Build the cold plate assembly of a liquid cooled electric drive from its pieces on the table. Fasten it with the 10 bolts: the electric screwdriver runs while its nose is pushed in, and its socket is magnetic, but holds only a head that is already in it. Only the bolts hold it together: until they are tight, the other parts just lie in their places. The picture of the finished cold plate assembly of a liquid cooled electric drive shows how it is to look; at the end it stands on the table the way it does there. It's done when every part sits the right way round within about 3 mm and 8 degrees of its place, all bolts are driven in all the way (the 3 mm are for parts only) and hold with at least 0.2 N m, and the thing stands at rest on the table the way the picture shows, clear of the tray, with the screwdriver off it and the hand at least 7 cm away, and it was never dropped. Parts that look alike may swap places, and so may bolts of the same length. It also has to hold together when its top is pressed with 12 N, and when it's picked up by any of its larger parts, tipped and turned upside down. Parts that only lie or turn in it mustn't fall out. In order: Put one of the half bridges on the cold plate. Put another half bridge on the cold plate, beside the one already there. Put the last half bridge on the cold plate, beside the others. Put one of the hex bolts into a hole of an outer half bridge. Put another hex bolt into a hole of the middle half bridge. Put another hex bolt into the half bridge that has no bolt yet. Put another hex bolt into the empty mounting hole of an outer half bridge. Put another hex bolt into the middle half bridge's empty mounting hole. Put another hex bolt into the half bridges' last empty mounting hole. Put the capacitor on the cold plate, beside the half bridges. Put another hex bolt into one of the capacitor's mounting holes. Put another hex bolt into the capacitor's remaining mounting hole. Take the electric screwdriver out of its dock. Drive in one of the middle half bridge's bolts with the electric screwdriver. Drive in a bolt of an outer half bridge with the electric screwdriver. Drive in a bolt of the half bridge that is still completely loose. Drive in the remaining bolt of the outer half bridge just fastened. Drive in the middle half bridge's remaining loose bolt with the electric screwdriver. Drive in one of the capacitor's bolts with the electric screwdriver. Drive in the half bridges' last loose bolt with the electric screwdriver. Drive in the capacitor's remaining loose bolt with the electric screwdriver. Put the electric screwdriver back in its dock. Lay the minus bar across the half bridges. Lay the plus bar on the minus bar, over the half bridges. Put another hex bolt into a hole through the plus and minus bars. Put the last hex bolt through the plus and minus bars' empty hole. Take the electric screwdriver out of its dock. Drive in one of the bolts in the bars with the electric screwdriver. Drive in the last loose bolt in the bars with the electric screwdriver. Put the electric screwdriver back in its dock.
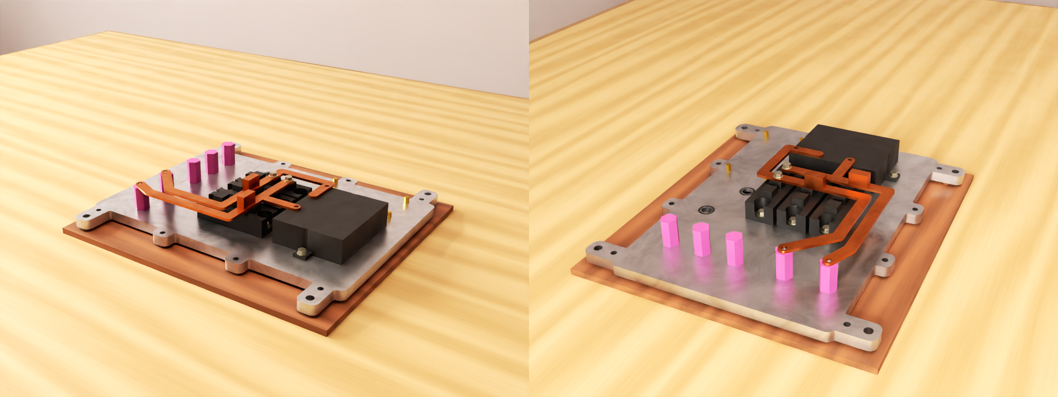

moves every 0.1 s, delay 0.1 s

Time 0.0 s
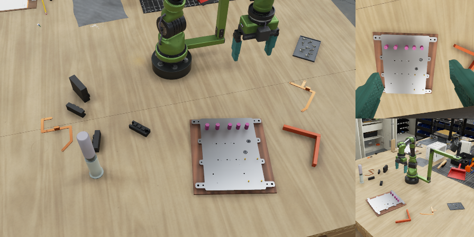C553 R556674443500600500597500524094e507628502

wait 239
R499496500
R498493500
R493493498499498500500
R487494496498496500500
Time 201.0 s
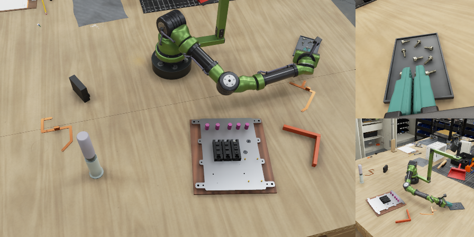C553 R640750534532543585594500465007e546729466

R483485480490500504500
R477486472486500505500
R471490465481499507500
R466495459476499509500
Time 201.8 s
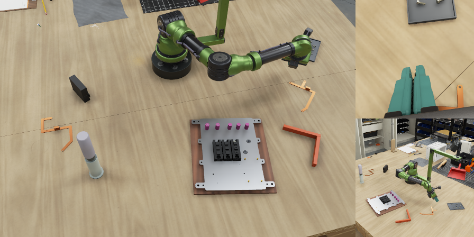C553 R614743503515589542594499467007e532688451

R462497452473495509500
R462496452476495508500e480462504
R462496453481495506500
R462496453485494505500
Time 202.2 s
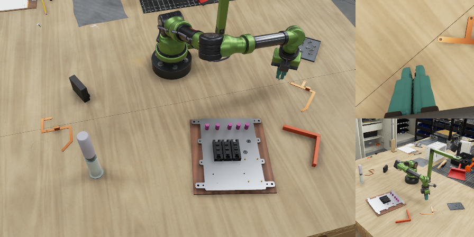C553 R597741483504600509596499473007e523671453

R461496454490493504500e465482496
R462496456493493502500
R463497457495494501500
R463497457495494501500e460491498
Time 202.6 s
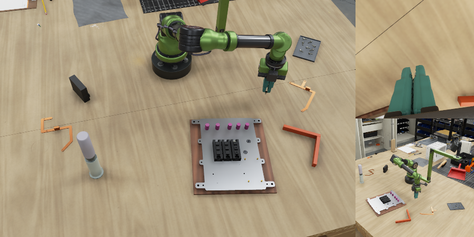C553 R583740466500600498598500482007e511666451

R463497456495493501500
R463497456494493501500
R463499456494494501500e465494504
R464500457494494501500
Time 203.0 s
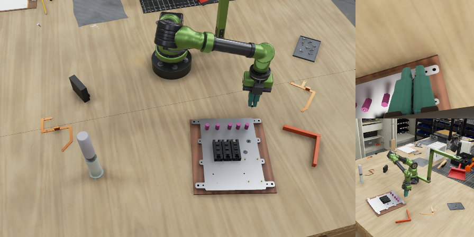C553 R567739447500600490600500491007e494662452

R465500457494495501500
R465500457494496501500e471499506
R468502461494496500500
R472504466495496500500
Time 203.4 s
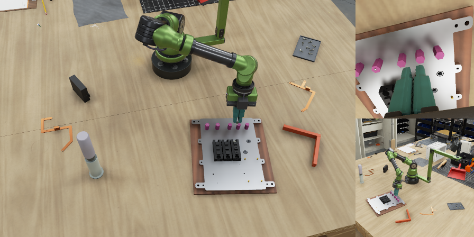C553 R550739427500598481600500500007e477661455

R478508473
R484512480498499500500
R491513489498499500500
R496512495e497508496
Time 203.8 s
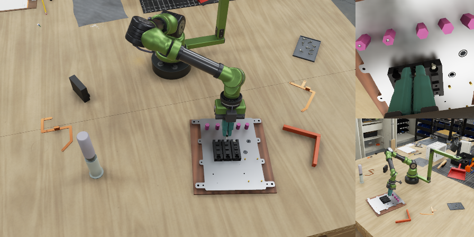C553 R543743418500598478600500502007e473662455

R499509499
R500506501
R501503501
hold
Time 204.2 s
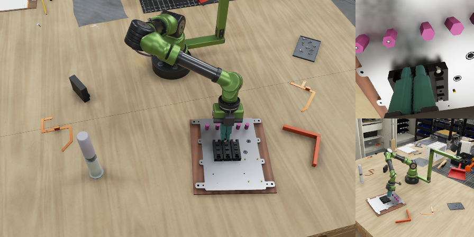C553 R542747418500597478600500503007e472665454

hold
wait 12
R501501500
hold
R502502499
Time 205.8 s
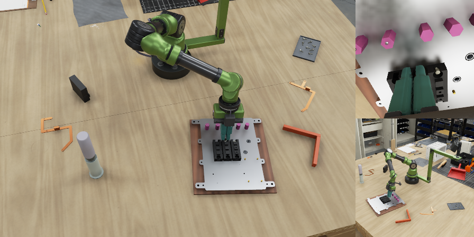C553 R543747418500597478600500502007e472665453

R501502499
R501502500
R500502501
R500502500
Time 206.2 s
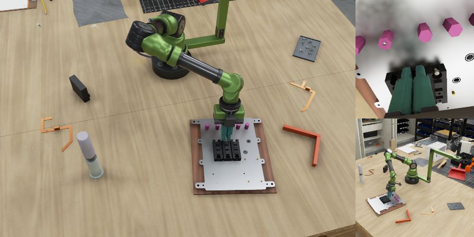C553 R543748418500597477600500502007e473665453

hold
R500502500
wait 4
R500501500
R499500501
R499499501
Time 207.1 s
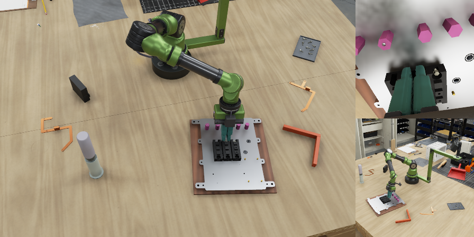C553 R543748418500597477600500502007e473665453

hold
R500500500
R500501500
hold
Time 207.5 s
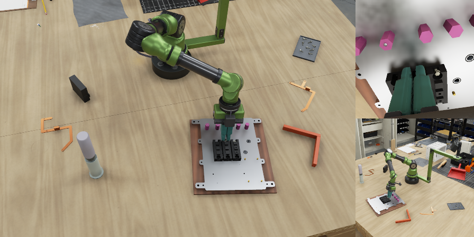C553 R543747418500597478600500502007e473665453

R500501500
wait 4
R500500500500500500514
R500500500500500500506
hold
hold
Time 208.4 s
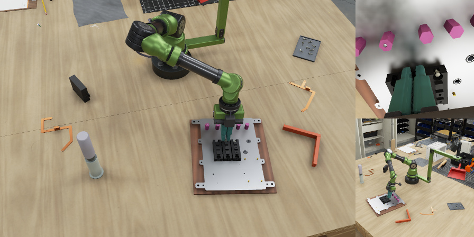C553 R543748418500597478600500502007e473665453

hold
hold
hold
hold
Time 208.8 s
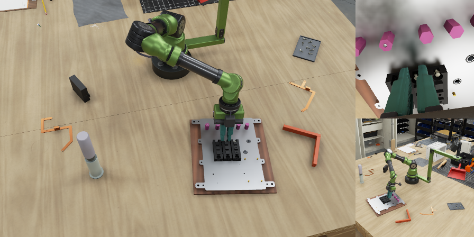C553 R543748418500597478600500502013e473665453

hold
hold
hold
hold
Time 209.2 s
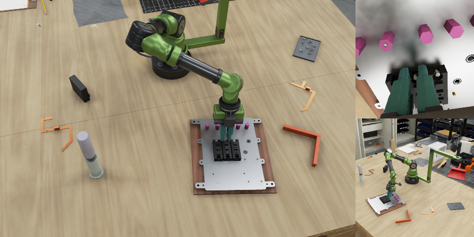C553 R543748418500597478600500502013e473665453

hold
hold
hold
hold
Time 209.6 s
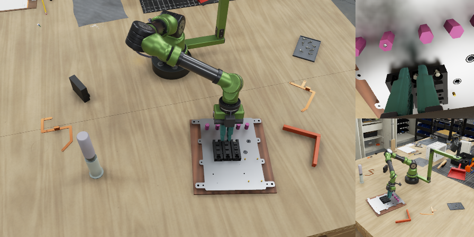C553 R543748418500597478600500502013e473665453

hold
hold
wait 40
R501496500
R502492501
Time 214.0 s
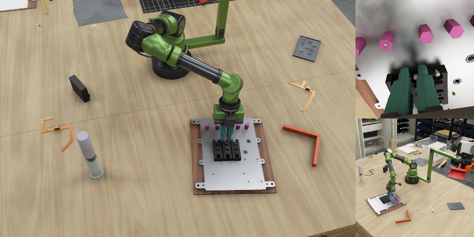C553 R543748418500597478600500502013e473665453

R505490507501501500500
R510489513501502500504
R517488522502502500500e511495500
R523488530503503500500
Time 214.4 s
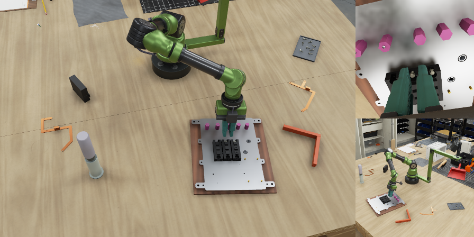C553 R545744421500598478600500501013e474663454

R528491537504505500500
R531494543505506500505
R533497546506506500500e528501495
R534499546506507499506
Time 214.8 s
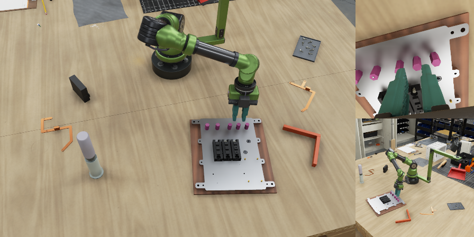C553 R557740436499599484600500494022e483660454

R534499546506508499500
R534499545506508499503e534506496
R535499545506508499500
R535500545505508499500
